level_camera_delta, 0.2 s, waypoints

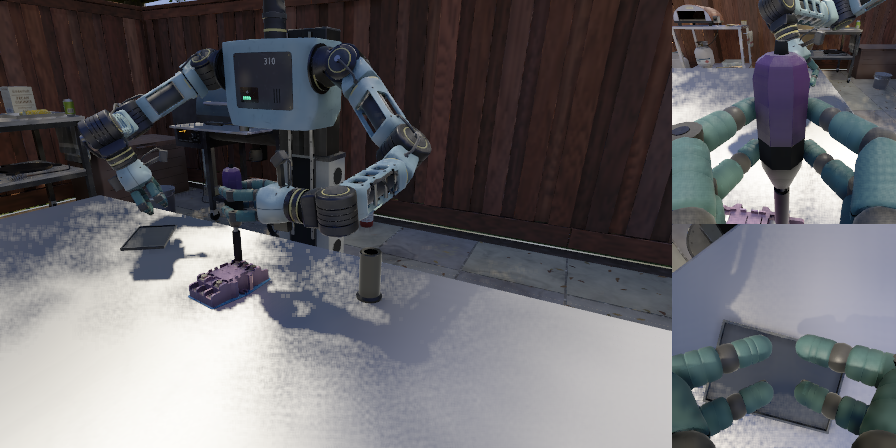R -425 307 924, 39 90 18, 42 0 -91, 14, tips 19 -15 109, 19 15 109, -19 15 109, -19 -15 109. L -187 210 717, -86 5 50, 50 1 87, 27, tips 19 20 130, 19 -23 131, -19 -23 131, -19 20 130. Base. Camera 375, 0 34 94, 100 -1 0

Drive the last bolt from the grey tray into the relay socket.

R500500500500500500501t500500500i500500500m500500500r500500500 L500503500500500500485t500476489i498539478m498539478r498463478 B500500500
